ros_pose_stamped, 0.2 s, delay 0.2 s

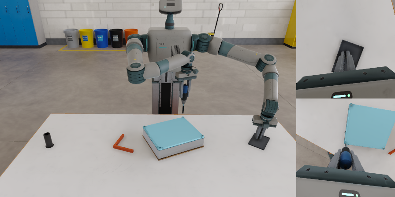R 347 89 248, -1 -1 -100, 38 -93 0, 37. L 492 561 19, -20 4 -98, 19 98 0, 8. Base. Camera 1648 -142 896, -89 0 -46, 0 100 -1
right_pose: {position: {x: 0.3470, y: 0.0891, z: 0.2476}, orientation: {x: 0.981, y: 0.192, z: -0.007, w: 0.003}}
right_gripper: {position: 0.0372}
left_pose: {position: {x: 0.4916, y: 0.5606, z: 0.0186}, orientation: {x: -0.097, y: -0.990, z: -0.009, w: 0.104}}
left_gripper: {position: 0.0084}
base: {forward: 0.0000, left: 0.0000, turn_left: 0.000}

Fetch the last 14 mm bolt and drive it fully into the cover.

right_pose: {position: {x: 0.3472, y: 0.0891, z: 0.2487}, orientation: {x: 0.981, y: 0.192, z: -0.007, w: 0.003}}
right_gripper: {position: 0.0006}
left_pose: {position: {x: 0.4922, y: 0.5612, z: 0.0168}, orientation: {x: -0.096, y: -0.990, z: -0.009, w: 0.104}}
left_gripper: {position: 0.0092}
base: {forward: 0.0000, left: -0.0001, turn_left: 0.001}
